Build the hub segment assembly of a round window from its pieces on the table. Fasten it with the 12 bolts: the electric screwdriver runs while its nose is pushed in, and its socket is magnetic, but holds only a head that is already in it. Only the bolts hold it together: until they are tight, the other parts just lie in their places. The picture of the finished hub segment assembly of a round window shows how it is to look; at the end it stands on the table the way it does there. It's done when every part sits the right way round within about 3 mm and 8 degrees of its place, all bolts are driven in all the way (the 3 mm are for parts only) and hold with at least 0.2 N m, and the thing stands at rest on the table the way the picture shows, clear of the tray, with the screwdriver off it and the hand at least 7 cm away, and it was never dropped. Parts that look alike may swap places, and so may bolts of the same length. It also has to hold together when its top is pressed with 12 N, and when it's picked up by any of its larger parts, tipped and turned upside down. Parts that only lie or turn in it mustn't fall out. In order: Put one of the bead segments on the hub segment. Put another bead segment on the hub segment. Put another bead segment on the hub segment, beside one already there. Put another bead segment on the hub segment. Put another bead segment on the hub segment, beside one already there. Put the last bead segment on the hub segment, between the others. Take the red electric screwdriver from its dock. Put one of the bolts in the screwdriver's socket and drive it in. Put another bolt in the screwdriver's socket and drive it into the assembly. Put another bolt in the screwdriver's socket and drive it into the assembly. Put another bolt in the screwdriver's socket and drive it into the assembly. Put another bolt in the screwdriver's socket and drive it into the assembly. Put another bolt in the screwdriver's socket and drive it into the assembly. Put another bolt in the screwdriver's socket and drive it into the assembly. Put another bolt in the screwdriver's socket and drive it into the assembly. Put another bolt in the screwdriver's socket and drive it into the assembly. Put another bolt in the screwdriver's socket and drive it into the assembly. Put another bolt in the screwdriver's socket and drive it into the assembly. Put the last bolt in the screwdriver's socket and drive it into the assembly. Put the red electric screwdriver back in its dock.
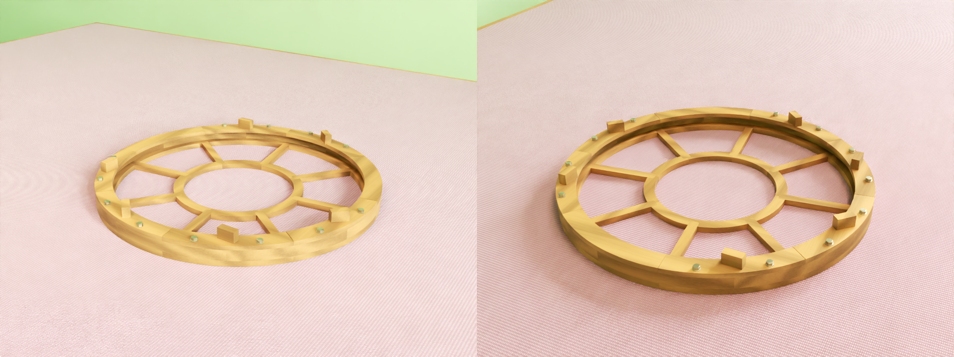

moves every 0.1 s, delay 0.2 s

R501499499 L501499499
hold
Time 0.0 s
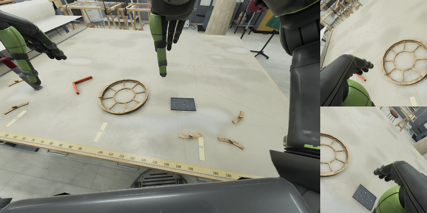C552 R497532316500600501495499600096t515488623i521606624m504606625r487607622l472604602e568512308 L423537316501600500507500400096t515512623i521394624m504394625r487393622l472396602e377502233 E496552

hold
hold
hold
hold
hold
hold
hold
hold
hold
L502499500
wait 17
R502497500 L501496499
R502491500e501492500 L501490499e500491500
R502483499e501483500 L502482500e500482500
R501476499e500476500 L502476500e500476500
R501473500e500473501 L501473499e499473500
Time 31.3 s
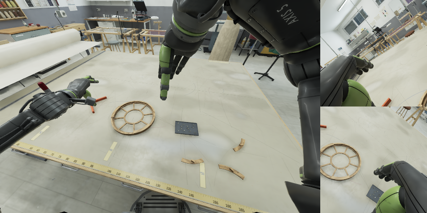C545 R498538311479597486501515599096t515488623i521606624m504606625r487607622l472604602e577520302 L415580358499582558504558418096t515512623i521394624m504394625r487393622l472396602e367573254 E500545

R484496483474506527500e516526502
R485490483470508528500e517528501
R488484485466510529500e518530499
R492477488462512530500
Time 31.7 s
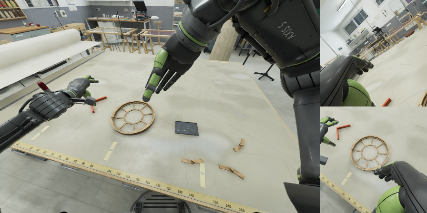C545 R489538304444572460497546588096t515488623i521606624m504606625r487607622l472604602e583530303 L415580358499582558504558418096t515512623i521394624m504394625r487393622l472396602e367573254 E500545

R497471493458513530500e521533494
R503465500454513530500
R511461509451513529500e521533488
R518462519448512529500 Le500501501
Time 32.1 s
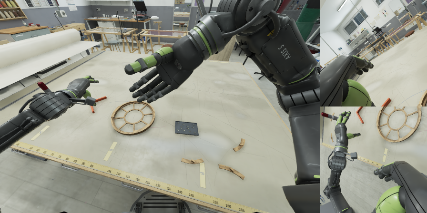C545 R483527299415511449479583552096t515488623i521606624m504606625r487607622l472604602e592544301 L415580357499582558504558418096t515512623i521394624m504394625r487393622l472396602e367573254 E500545

R526465530445512529500e522531482
R534471539443511529500
R542477546443510529500
R548490552443509529500
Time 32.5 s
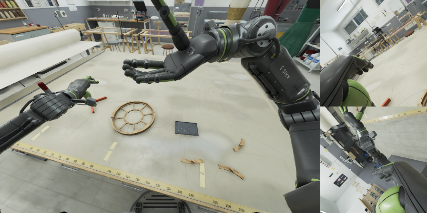C545 R490509308419443486444582490096t515488623i521606624m504606625r487607622l472604602e601558295 L415581357499582558504558418096t515512623i521394624m504394625r487393622l472396602e367573254 E500545

R552502555444508530500
R555514555445508531500
R557525552446508531500
R557535547449509531500
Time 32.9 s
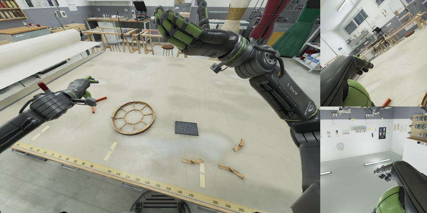C545 R511503333452432555415520452096t515488623i521606624m504606625r487607622l472604602e609569284 L415581358499582558504558418096t515512623i521394624m504394625r487393622l472396602e367573254 E500545

R557545541452510532500
R554551532455511531500e513509474
R551555524459512529500
R548556516462514528500e511501477
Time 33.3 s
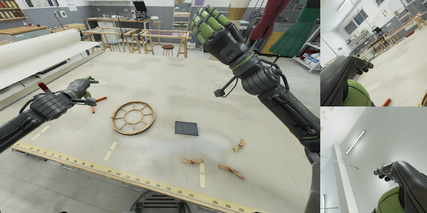C545 R538520356486480597419446477096t515488623i521606624m504606625r487607622l472604602e616576272 L415581358499582558504558418096t515512623i521394624m504394625r487393622l472396602e367573254 E500545

R543555508466515526500
R539554501469515524500
R534550496472514521500e508495483
R530544492476514518500
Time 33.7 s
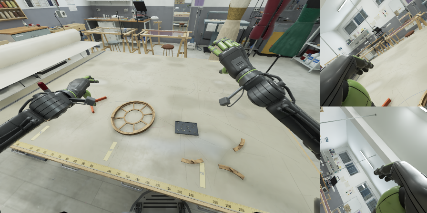C545 R559546364502535594451419531096t515488623i521606624m504606625r487607622l472604602e621576261 L415580358499582558504558418096t515512623i521394624m504394625r487393622l472396602e367573254 E500545

R525538489480514515500
R521533488482513512500
R517527489485511510500
R513521490489508507500
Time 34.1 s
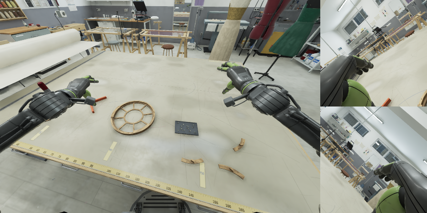C545 R573568360504568573485428567096t515488623i521606624m504606625r487607622l472604602e624574254 L415580358499582558504558418096t515512623i521394624m504394625r487393622l472396602e367573255 E500545

R509514492492506505500
R506508494495504503500
R502502497498502501500
hold
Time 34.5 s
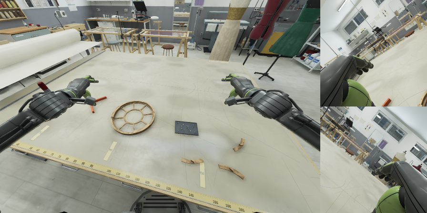C545 R579578356503580559504441580096t515488623i521606624m504606625r487607622l472604602e625573251 L415580358498582558504558418096t515512623i521394624m504394625r487393622l472396602e367573255 E500545

R500499499
hold
R500499499
hold
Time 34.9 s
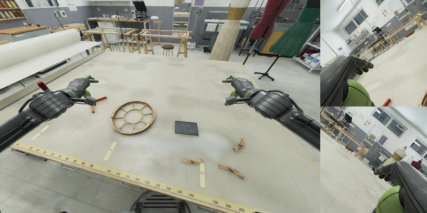C545 R579579355504582558506442581096t515488623i521606624m504606625r487607622l472604602e625572251 L415580358498582558504558418096t515512623i521394624m504394625r487393622l472396602e367573255 E500545

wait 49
E509499
E534498
E568495
E599493
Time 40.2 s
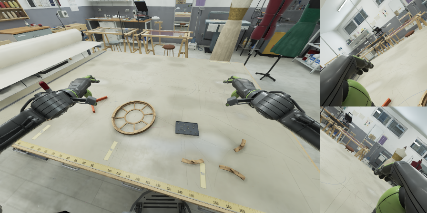C545 R582579353505581558507442581096t515488623i521606624m504606625r487607622l472604602e625573248 L418580359500582558502558418096t515512623i521394624m504394625r487393622l472396602e367573257 E501545

E618492
E622492
E607493
E577495
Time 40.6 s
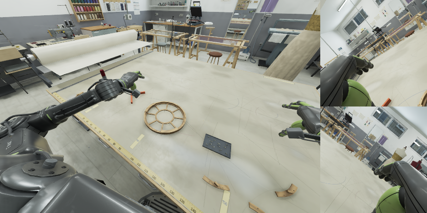C543 R625580306528581551540442571096t515488623i521606624m504606625r487607622l472604602e621573192 L478580379523582553468558425096t515512623i521394624m504394625r487393622l472396602e390574307 E526543

hold
hold
hold
hold
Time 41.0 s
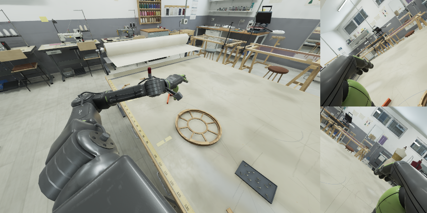C542 R643580260543581539561442554096t515488623i521606624m504606625r487607622l472604602e603574154 L527581377539582542446558439096t515512623i521394624m504394625r487393622l472396602e420574337 E544542

hold
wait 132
E487501
E460503
E425505
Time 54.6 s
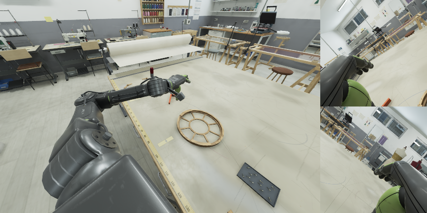C542 R643580259543581539561442554096t515488623i521606624m504606625r487607622l472604602e602574153 L528581376540582542446558439096t515512623i521394624m504394625r487393622l472396602e421574337 E545542

E395507
E379508
E379508
E397507
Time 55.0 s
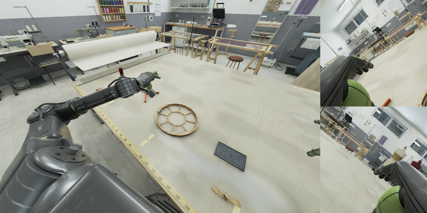C543 R626580306528581550541442571096t515488623i521606624m504606625r487607622l472604602e621573192 L479580379524582553468558425096t515512623i521394624m504394625r487393622l472396602e390574308 E526543

L500499499 E430505
hold
hold
hold
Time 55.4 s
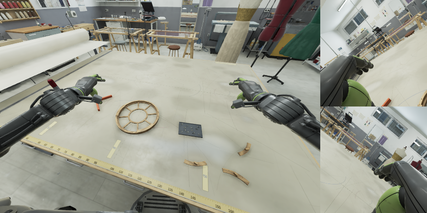C545 R581579354504581558507442581096t515488623i521606624m504606625r487607622l472604602e625573249 L417580359499582558503558418096t515512623i521394624m504394625r487393622l472396602e367573257 E501545

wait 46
Rm500498500
Ri498500500m500481499r500489501l500498501
Ri496500500m500456486r500458494l502476507
Ri495500500m502444462r502436467l506446496
